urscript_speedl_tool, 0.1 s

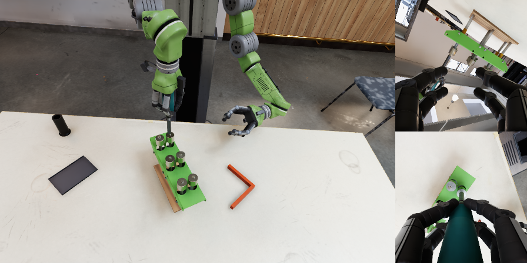R -56 526 556, -1 100 -1, 47 1 88, 6, tips 19 -11 145, 18 12 145, -18 12 145, -18 -11 145. L 174 675 638, -88 0 -48, 41 50 -76, 42, tips 18 29 147, 18 -29 147, -18 -29 146, -18 29 147. Base. Camera 1591, 5 75 66, 100 -7 0

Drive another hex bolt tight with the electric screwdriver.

speedl(in_tool([-0.010, 0.004, 0.010, 0.00, 0.00, 0.00]), a=5) # right
rq_move(255) # right
set_thumb([0.000, 0.000, 0.000]) # right
set_index([0.000, 0.000, 0.000]) # right
set_middle([0.000, 0.000, 0.000]) # right
set_ring([0.000, 0.000, 0.000]) # right
speedl(in_tool([0.000, 0.000, 0.000, 0.00, 0.00, 0.00]), a=5) # left
rq_move(171) # left
set_thumb([0.000, 0.000, 0.000]) # left
set_index([0.000, 0.000, 0.000]) # left
set_middle([0.000, 0.000, 0.000]) # left
set_ring([0.000, 0.000, 0.000]) # left
set_base([0.000, 0.000, 0.00])
